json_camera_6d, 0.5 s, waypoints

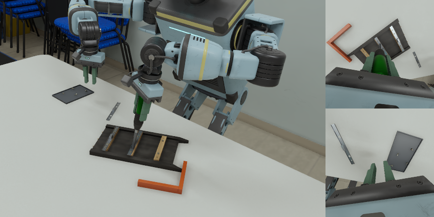R -295 -115 1379, -8 86 50, -98 -16 12, 22. L -70 15 1044, -23 83 51, -51 -55 66, 31. Base. Camera 1461, 8 -86 -50
{"right": {"position": [-0.295, -0.115, 1.379], "rotation": [-0.186, 0.483, -0.856, -0.979, -0.162, 0.122], "gripper": 0.022}, "left": {"position": [-0.070, 0.015, 1.044], "rotation": [-0.830, 0.111, -0.546, -0.509, -0.551, 0.661], "gripper": 0.031}, "base": [0.000, 0.000, 0.000]}

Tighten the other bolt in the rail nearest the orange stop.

{"right": {"position": [-0.295, -0.115, 1.379], "rotation": [-0.187, 0.482, -0.856, -0.979, -0.161, 0.123], "gripper": 0.022}, "left": {"position": [-0.069, 0.016, 1.044], "rotation": [-0.830, 0.117, -0.545, -0.511, -0.548, 0.662], "gripper": 0.000}, "base": [0.000, 0.000, 0.000]}
